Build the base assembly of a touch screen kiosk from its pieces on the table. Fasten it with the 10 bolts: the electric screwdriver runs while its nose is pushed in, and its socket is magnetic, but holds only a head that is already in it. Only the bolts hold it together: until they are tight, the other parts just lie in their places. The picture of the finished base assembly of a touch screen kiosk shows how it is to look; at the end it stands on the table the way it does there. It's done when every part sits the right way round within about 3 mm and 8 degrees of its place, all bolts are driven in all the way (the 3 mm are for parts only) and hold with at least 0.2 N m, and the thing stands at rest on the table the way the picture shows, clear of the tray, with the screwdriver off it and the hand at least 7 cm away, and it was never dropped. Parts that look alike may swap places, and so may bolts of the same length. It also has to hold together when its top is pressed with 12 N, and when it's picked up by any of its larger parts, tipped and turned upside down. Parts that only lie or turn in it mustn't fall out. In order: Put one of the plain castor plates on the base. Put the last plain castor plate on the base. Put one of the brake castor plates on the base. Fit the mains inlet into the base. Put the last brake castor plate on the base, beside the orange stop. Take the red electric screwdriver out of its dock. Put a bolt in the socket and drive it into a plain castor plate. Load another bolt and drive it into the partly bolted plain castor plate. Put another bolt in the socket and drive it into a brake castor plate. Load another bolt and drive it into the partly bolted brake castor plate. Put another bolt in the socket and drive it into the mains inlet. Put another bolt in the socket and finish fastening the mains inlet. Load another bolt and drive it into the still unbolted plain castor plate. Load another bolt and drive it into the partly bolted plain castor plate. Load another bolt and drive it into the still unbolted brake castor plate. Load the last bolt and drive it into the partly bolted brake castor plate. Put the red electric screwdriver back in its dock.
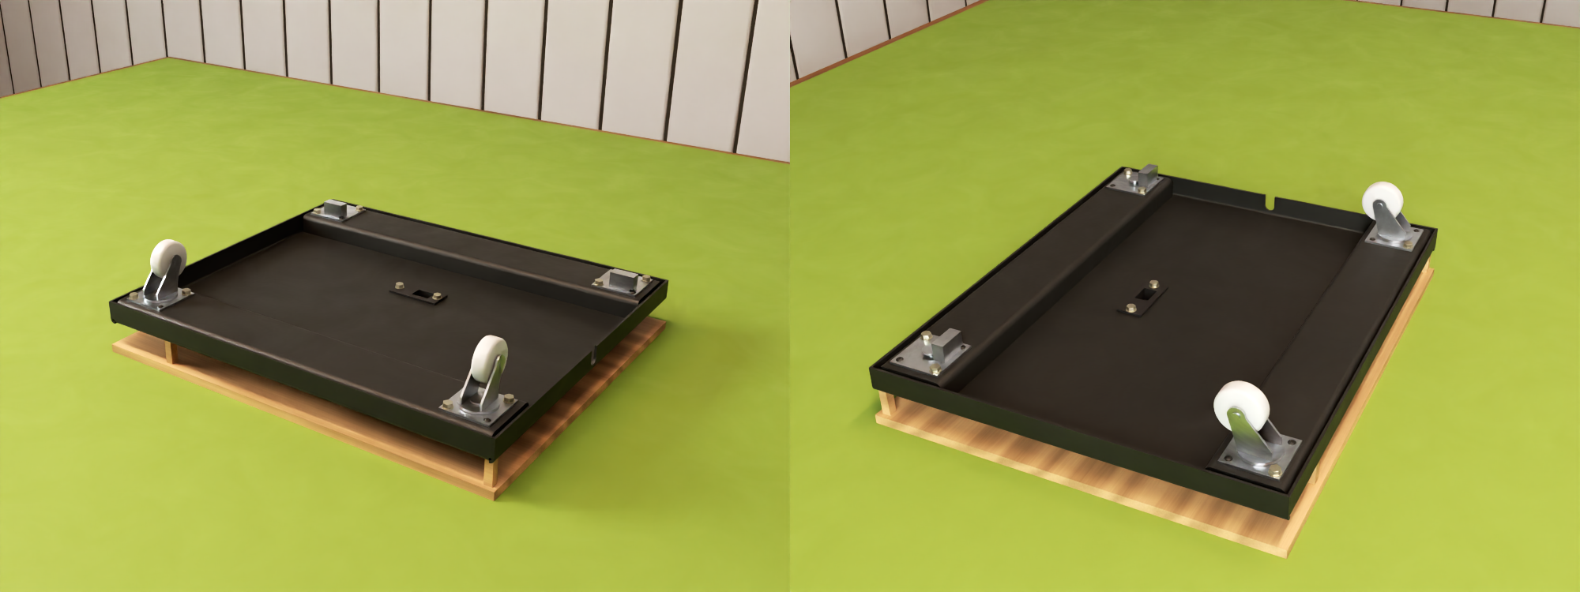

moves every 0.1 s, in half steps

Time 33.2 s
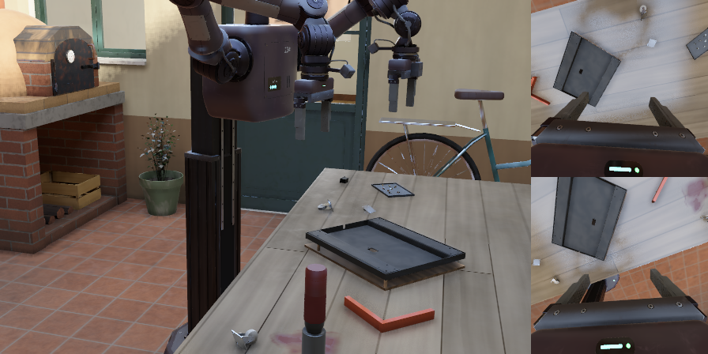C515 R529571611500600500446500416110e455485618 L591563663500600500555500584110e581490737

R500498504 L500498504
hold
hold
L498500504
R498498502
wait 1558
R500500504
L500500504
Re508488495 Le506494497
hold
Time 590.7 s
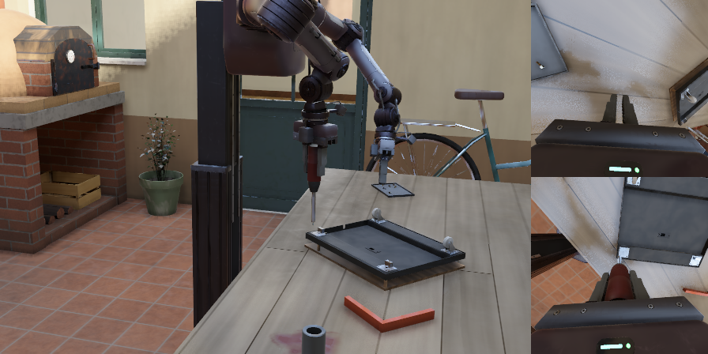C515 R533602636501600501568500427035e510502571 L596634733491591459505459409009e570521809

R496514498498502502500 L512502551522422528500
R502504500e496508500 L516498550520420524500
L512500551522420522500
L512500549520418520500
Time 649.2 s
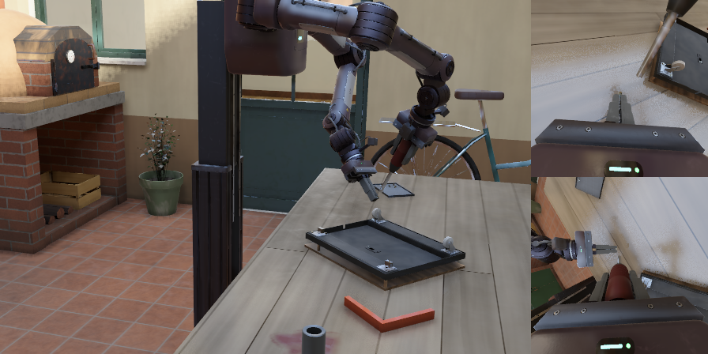C515 R595601679473587541561548437035e560508608 L584638700541571443427487432002e572538795

R494508505 L490502481510530475500
R494504501 L493500489505516486500
L496498496502506494500
L498498500500502498500
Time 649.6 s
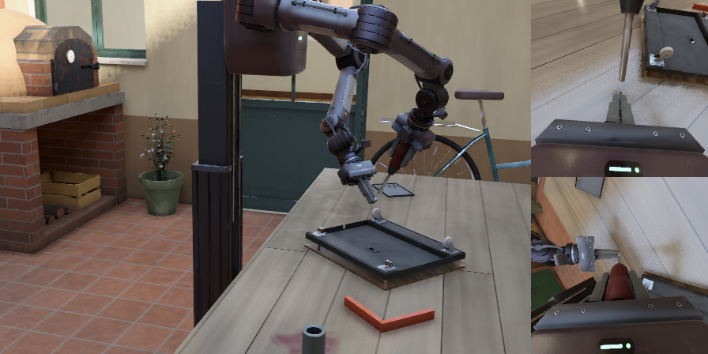C515 R595602680473587542561549437035e560510609 L583638698541568440417500444002e573540793

R498496500
L498500500
R498496500500500502500
hold
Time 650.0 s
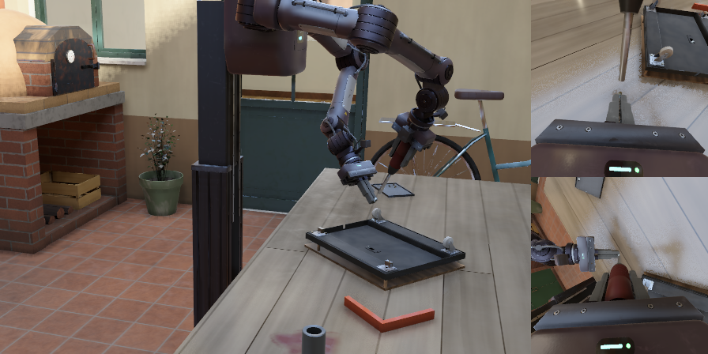C515 R595602680472587542560549437035e560510609 L583639698541568439417500444002e573540793

hold
hold
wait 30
R496500500
R494504503
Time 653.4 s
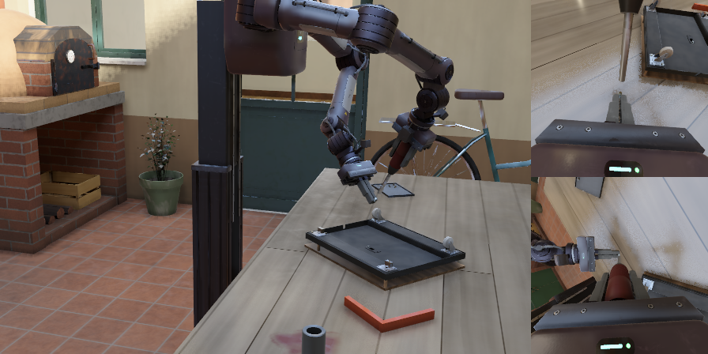C515 R595603680472587542560549437035e560510610 L583639698541568439417500444002e573540793

R491508507
R491512509
R491514509e505504510
R494510505
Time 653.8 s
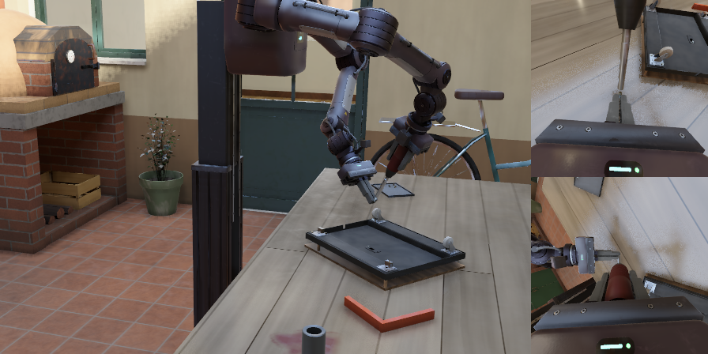C515 R594606682472587542560549437035e560511611 L583639698541568439417500444002e573540793

R496504502 L498496500
R496502502
R496502500
R498500500
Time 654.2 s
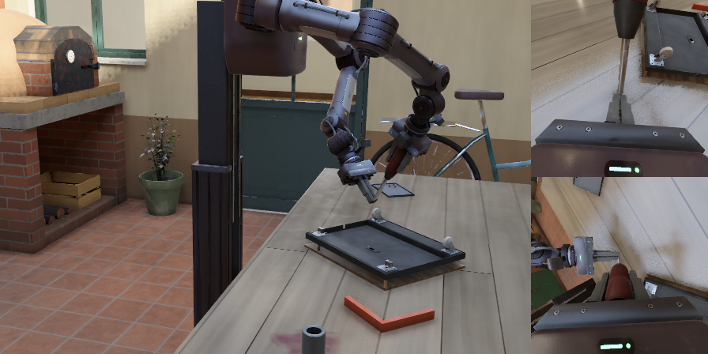C515 R593607683472586542560550437035e561512611 L583638698541568439417500444002e573540793

R500500500
R498498502
R496496502
R494496501
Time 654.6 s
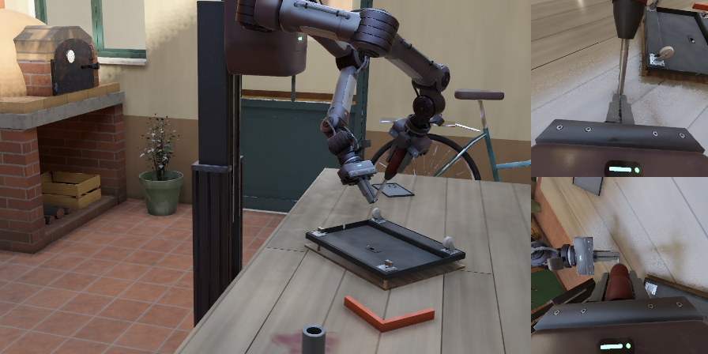C515 R593607683472587541560549437035e561512612 L583638698541568440417500444002e573540793

R494498498
hold
R498500496
R502500498
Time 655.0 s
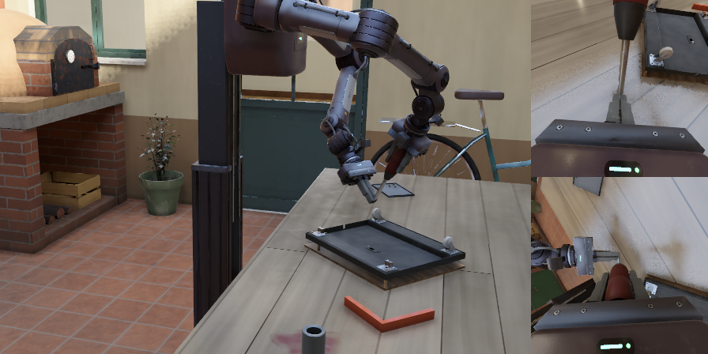C515 R593607683472586542560550437035e561512611 L583638698541568439417500444002e573540793

R502498500
R500496504
R496494504
R492494501
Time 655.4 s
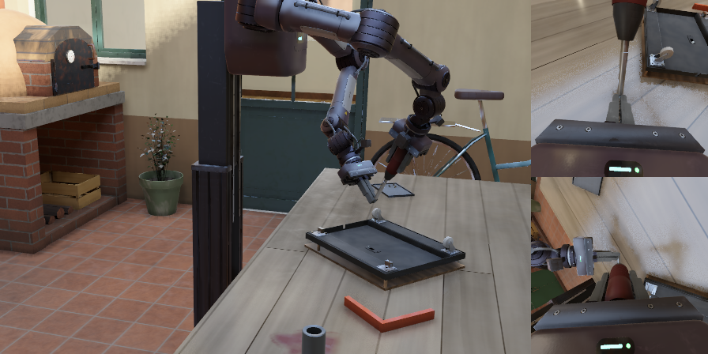C515 R593607684472587541560549437035e561512612 L583638698541568439417500444002e573540793

R492496497
R495500494
R497500494502500500500
R498500498
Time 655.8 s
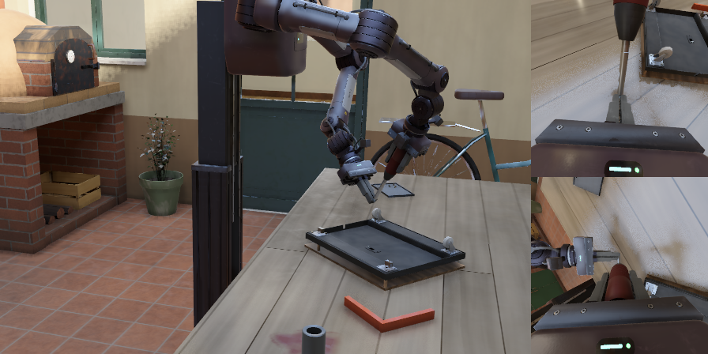C515 R593607683473586542560550437035e560512611 L583638698541568439417500444002e573540793

R498498502505484492500
R498498502516448475500 L498498500
R496498502525422462500
R496498502528414458500e511470513
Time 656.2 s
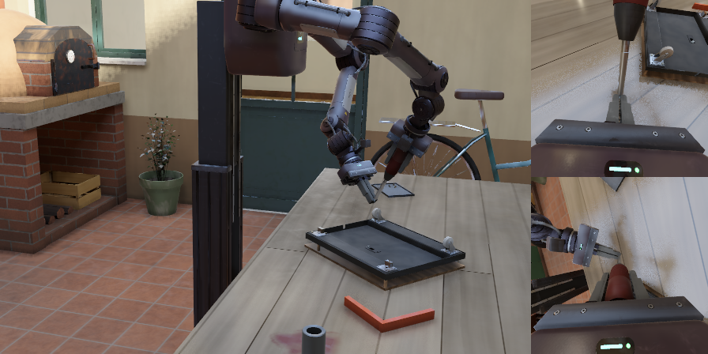C515 R593608683472586542584543468035e561510612 L583639698541568440417500444002e573540793

R498498500530414458500
R498498500530414458500
R498498500523430466500
R498496500511464483500
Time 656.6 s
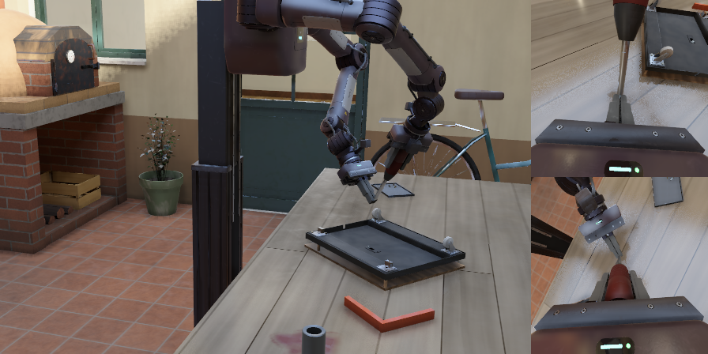C515 R593608683472586542594516531035e563504614 L583638698541568440417500444001e573539793

hold
hold
hold
hold
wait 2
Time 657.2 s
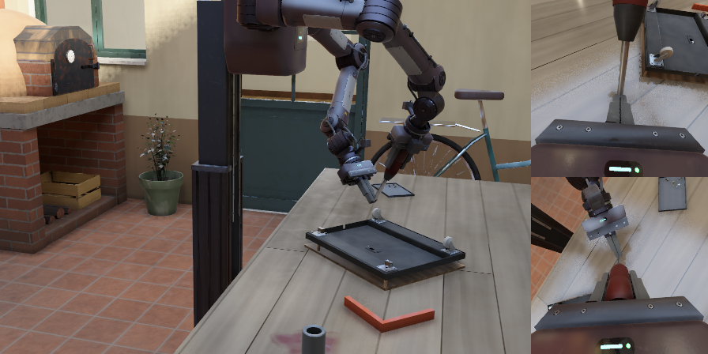C515 R593608683471586542593514535035e563503614 L583638698541568439417500444001e573539793

hold
hold
hold
hold
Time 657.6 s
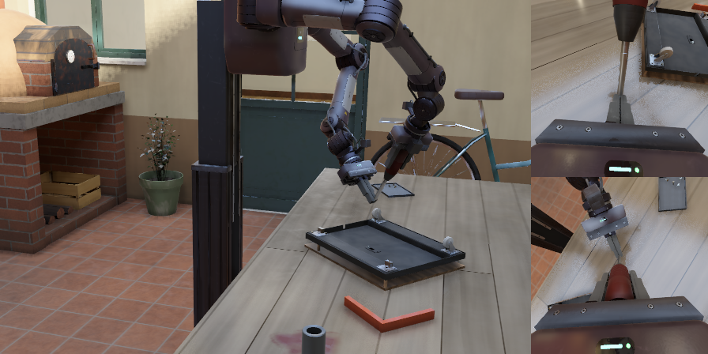C515 R593608683471586542593514535035e563503614 L583638698541568439417500444001e573539793

hold
hold
hold
hold
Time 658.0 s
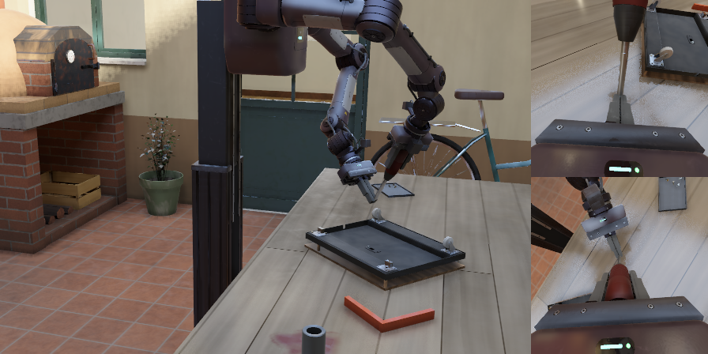C515 R593608683471586542593514535035e563503614 L583638698541568439417500444001e573539793

hold
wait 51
L498500498500500500514
L498500498500500500508
hold
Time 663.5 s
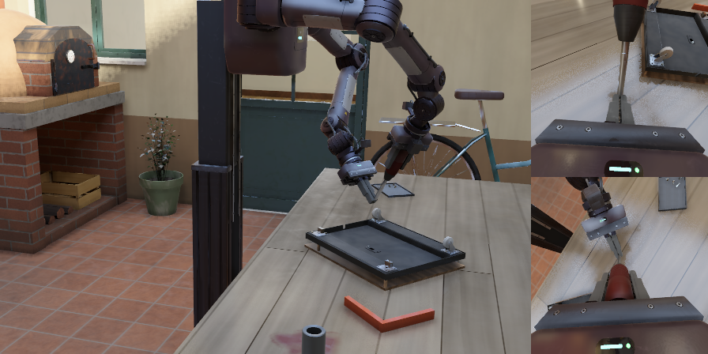C515 R593608683472586542593514535035e563503614 L583638698541568439417500444002e573539793

hold
R496496498502500500500
hold
hold
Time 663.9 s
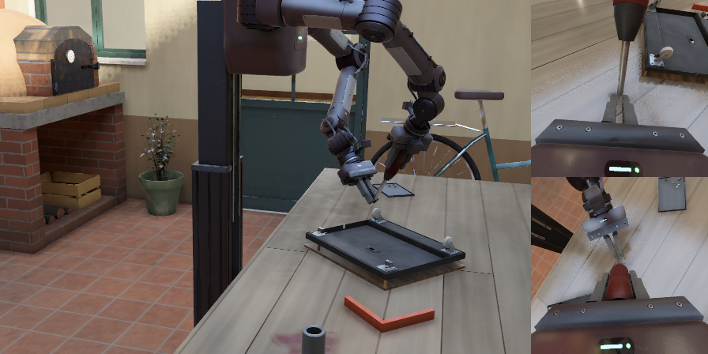C515 R593608683471586542593514535035e563503614 L583638698541568439417500444009e573539792

hold
R498494498
R499488494
R499476484498504500500e497480490 L496496504
R499466470496510500500 L495494510502498500500
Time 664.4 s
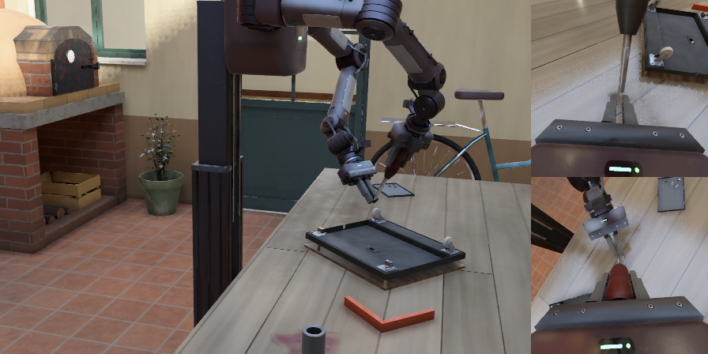C515 R593605682472586542593514534035e562501612 L583638698541568439417500444009e573539793

R494458453492518499500 L498492524502492504500
R485454439488526499500 L501490538499482510500
R476458426484532501500 L511494557501470516500
R471466417482538500500e449470436 L524498574502456524500
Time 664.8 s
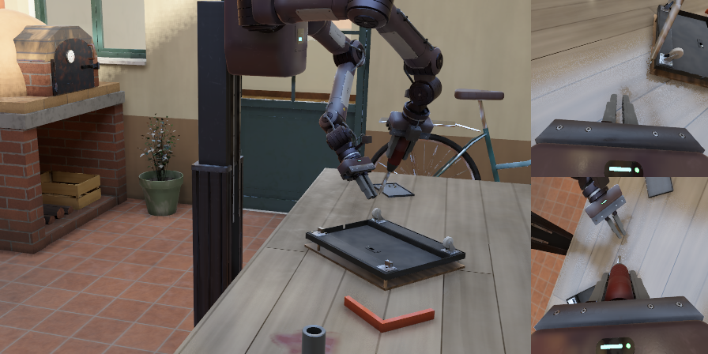C515 R591597669480590538598516514035e555494600 L584637707544572446426494433009e571536799

R467478411480542500500 L537500587501446530500
R466486407478544500500 L540504592501442532500
R464492405478544500500e442486449 L542506592501440532500
R466494403478544500500 L542506594501438534500e490464529
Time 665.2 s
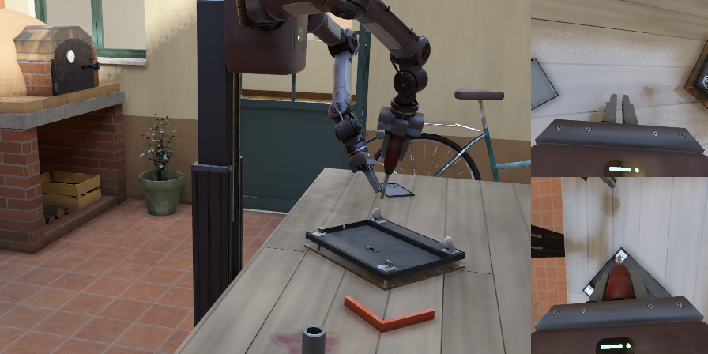C515 R584593649492596527597514478035e541490586 L593638726544583465464481409009e567527807

R464504403478544500500e443492463 L540508596501436534500
R460512404478544500500 L538506596503438534500
R466514409480544500500 L538500594501438536500
R467526413480542500500e454526474 L536504591501438536500
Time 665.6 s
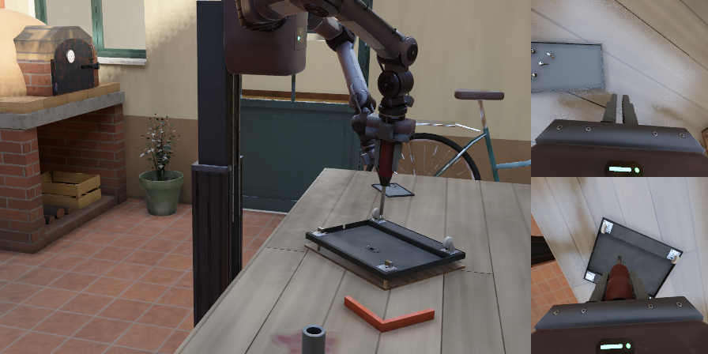C515 R577596627499599513583508445035e527490577 L603639747533593485515479403009e564521812

R474532426482534500500 L534504591503438536500
R481538442486528501500e477536488 L535504589501438534500
R485538461490520499500 L531508583501440532500
R490530479494510499500 L528512573501448530500e526510476
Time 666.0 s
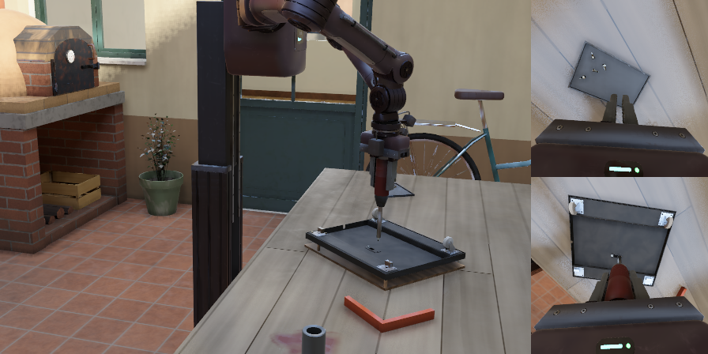C515 R572605614501600502569501428035e521497574 L610641767512599496561490422009e566520812

R495520492498504500500 L523514556500458524500
R496514500 L515518541501470516500
R496506502 L506520525501484510500
L501518510502494504500
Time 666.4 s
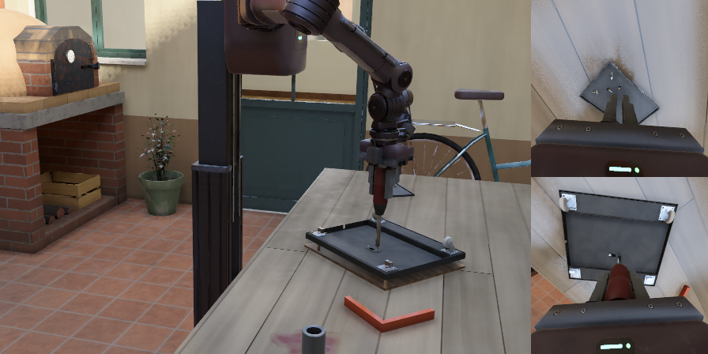C515 R572609613501600501568500426035e522498575 L614645777498600498579500438009e570523807

L498512502
L498504500
hold
hold
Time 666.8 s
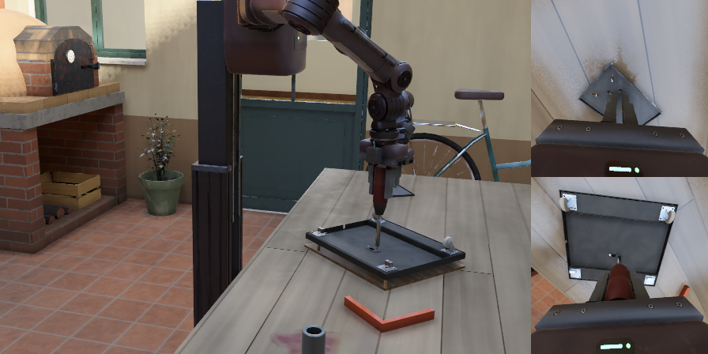C515 R572608613501600501568500426035e522498575 L614647777498600498579500439009e571524806

hold
hold
hold
hold
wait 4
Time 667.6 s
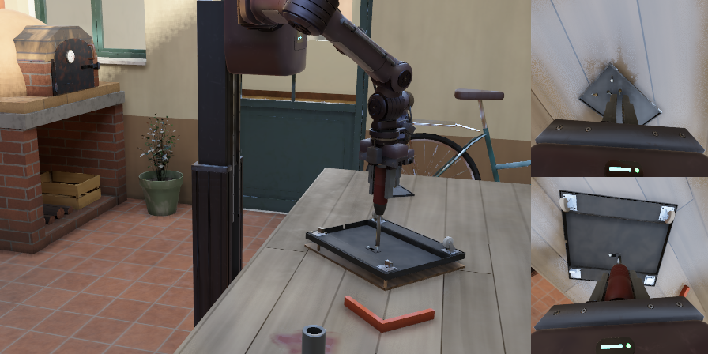C515 R572608613501600501568500426035e522498575 L615647777498600498579500439009e571524806

hold
hold
hold
hold
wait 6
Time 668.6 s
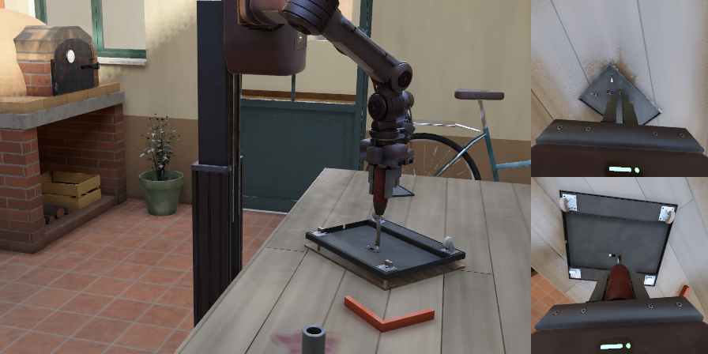C515 R572608613501600501568500426035e522498575 L615647777498600498579500439009e571524806

hold
hold
hold
hold
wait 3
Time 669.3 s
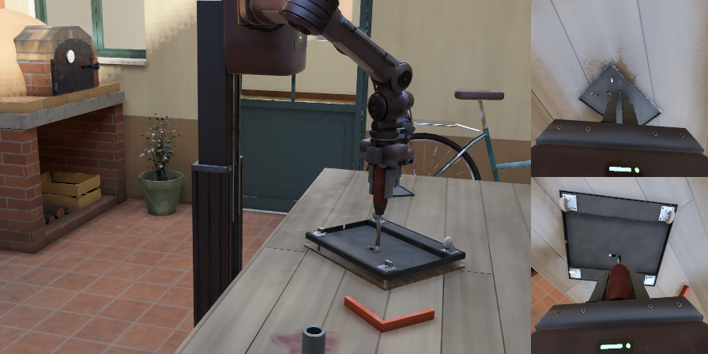C515 R572608613501600501568500426035e522498575 L615647777498600498579500439009e571524806

R498500498 L498502500
R498502496 L498508498500498500500
R498502498 L498512498
L498512500
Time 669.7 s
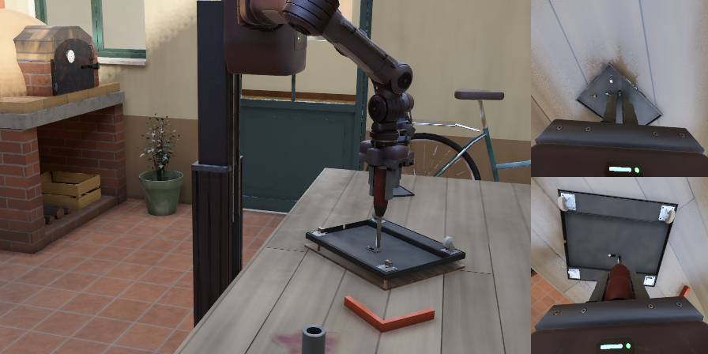C515 R572609613501600501568500427035e522499575 L615649777498600498579501439009e571525805

R498500500 L498508500
R496502500 L498504500
R498500498 L498502500
hold
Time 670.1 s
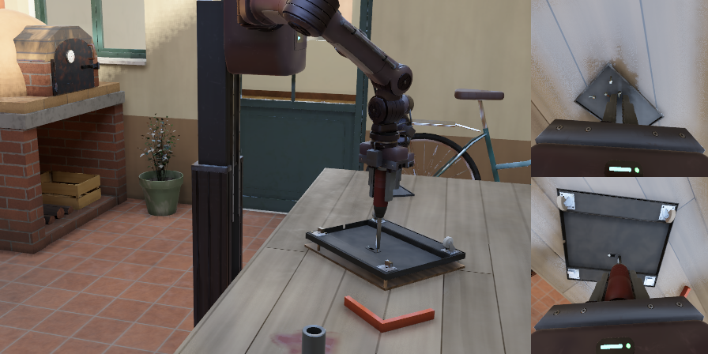C515 R572610613501600501568500426035e522499575 L615650777498600498580500439009e571526804

R500498500
R498498502
R496496502498500498500
R494496499
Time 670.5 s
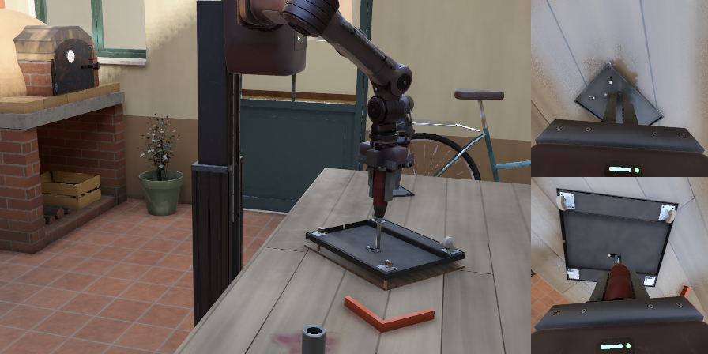C515 R572610613501600501568499427035e522499575 L615650777498600498580500439009e571526804

hold
R498498496
R500498496
R502496498
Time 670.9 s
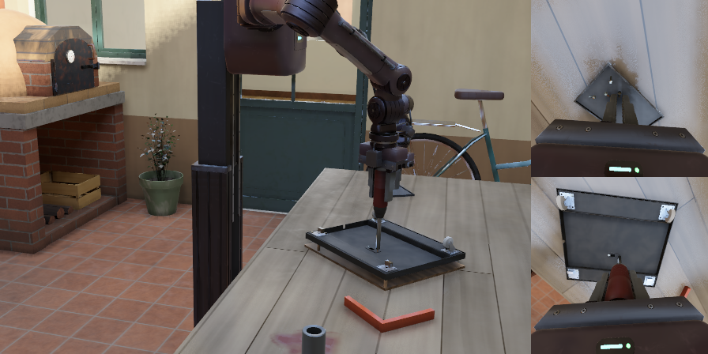C515 R572610612501600501568500426035e521499574 L615650777498600498580500439009e572526804

R500496502
R498496504498500500500
R496498504
R492498501
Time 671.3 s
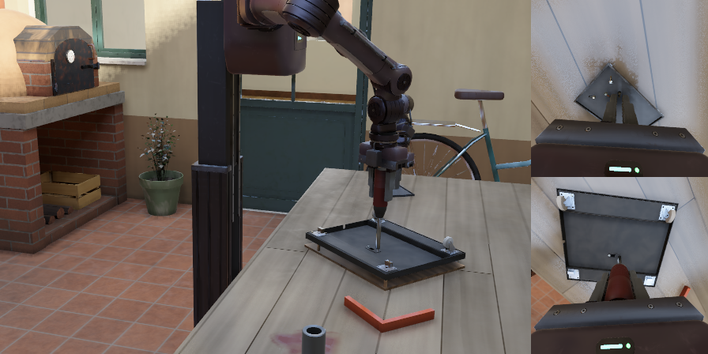C515 R572610613501600500568500426035e522499575 L615650777498600498580500439009e572526804

R494498498
R497498494
R500496496
R502496498
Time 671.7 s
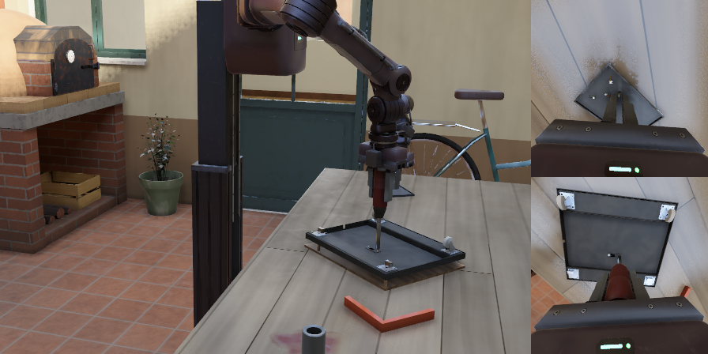C515 R572610612501600501568500426035e521499574 L615650777498600498580500439009e572526804

R502498502
R498498502
R496498502
R496500502
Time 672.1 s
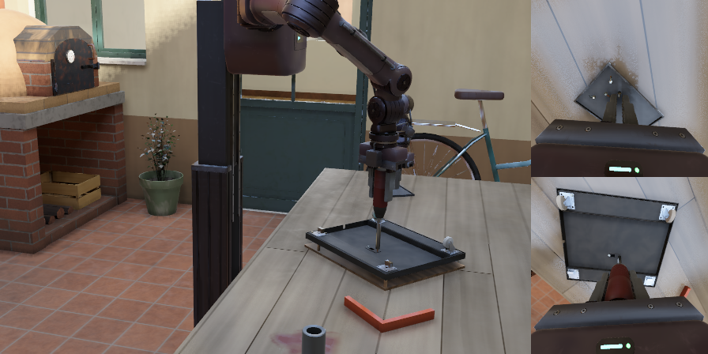C515 R572610613501600501568500426035e522499574 L615650777498600498580500439009e572526804

hold
hold
hold
R498496500
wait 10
R498498500 L498502502500500500503
R498500500 L498502502500500500503
